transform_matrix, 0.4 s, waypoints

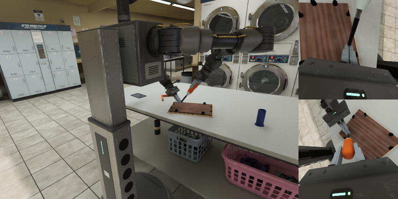R 464 -178 209, -1 58 -81, 96 -22 -17, 34. L 462 -71 77, 0 -66 -75, -100 -1 0, 1. Base. Camera -520 -654 492, 70 63 -32, 66 -75 -5
right matrix: 0.282 0.959 -0.012 0.464 0.783 -0.223 0.580 -0.178 0.554 -0.173 -0.814 0.209; gripper: 0.034
left matrix: 0.005 -1.000 0.002 0.462 -0.751 -0.005 -0.660 -0.071 0.660 0.002 -0.751 0.077; gripper: 0.001
base: 0.000 0.000 0.000

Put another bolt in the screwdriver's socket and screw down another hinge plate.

right matrix: 0.282 0.959 -0.011 0.464 0.783 -0.224 0.581 -0.178 0.555 -0.172 -0.814 0.210; gripper: 0.024
left matrix: 0.007 -1.000 0.002 0.461 -0.751 -0.007 -0.660 -0.072 0.660 0.004 -0.752 0.077; gripper: 0.006
